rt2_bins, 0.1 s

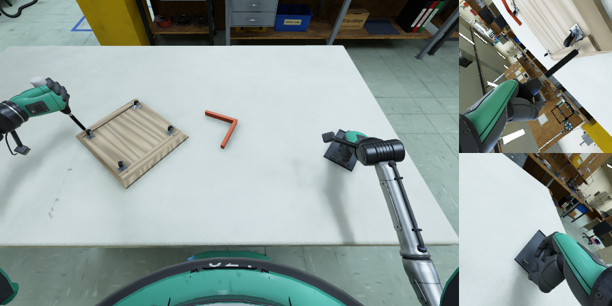R 454 -357 27, 7 -3 -100, 91 -41 8, 2, tips 17 35 106, 18 60 108, 7 44 74, -10 40 66, -22 39 59. L 608 530 167, 96 27 -10, -25 96 15, 0, tips 35 -64 102, 20 -38 67, 5 -37 67, -10 -33 62, -22 -32 60. Base. Head 0 52. Camera 111 0 563, 55 0 -84, 0 -100 0

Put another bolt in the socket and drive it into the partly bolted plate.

0 128 128 128 128 128 128 250 128 128 128 128 128 128 128 128 128 128 128 128 128 128 128 128 128 127 128 128 128 255 128 128 128 128 128 128 128 128 128 128 128 128 128 128 128 128 128 128 128 128
